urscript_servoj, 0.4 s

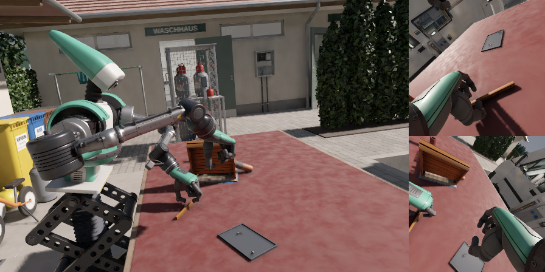R joints 87 89 -66 110 105 -64 -20, 489 -344 192, 0 0 -100, 77 64 0, 13, tips 17 27 106, 17 66 107, 6 44 74, -10 41 66, -21 39 59. L joints 86 5 -100 105 29 -70 86, 395 -197 16, 4 -14 -99, -87 47 -10, 12, tips 17 -28 106, 17 -67 108, 6 -43 74, -10 -40 66, -21 -39 59. Torso joints 180. Base. Camera 359 -1144 481, 12 97 -22, 99 -14 -9
servoj([1.5166, 1.5473, -1.1460, 1.9159, 1.8346, -1.1111, -0.3552]) # right
rq_move(221) # right
set_thumb([0.017, 0.027, 0.106]) # right
set_index([0.017, 0.066, 0.107]) # right
set_middle([0.006, 0.044, 0.074]) # right
set_ring([-0.010, 0.041, 0.066]) # right
set_little([-0.021, 0.039, 0.059]) # right
servoj([1.4949, 0.0807, -1.7498, 1.8350, 0.5091, -1.2212, 1.5083]) # left
rq_move(222) # left
set_thumb([0.017, -0.028, 0.106]) # left
set_index([0.017, -0.067, 0.108]) # left
set_middle([0.006, -0.043, 0.074]) # left
set_ring([-0.010, -0.040, 0.066]) # left
set_little([-0.021, -0.039, 0.059]) # left
set_torso([0.180])
set_base([0.000, 0.000, 0.0000])

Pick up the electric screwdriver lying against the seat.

servoj([1.5174, 1.5476, -1.1451, 1.9168, 1.8343, -1.1120, -0.3540]) # right
rq_move(222) # right
set_ring([-0.010, 0.040, 0.066]) # right
servoj([1.6192, 0.1594, -1.6215, 1.9411, 0.6966, -1.2644, 1.4094]) # left
set_thumb([0.017, -0.027, 0.107]) # left
set_index([0.018, -0.067, 0.108]) # left
set_middle([0.006, -0.044, 0.074]) # left
set_little([-0.022, -0.039, 0.060]) # left
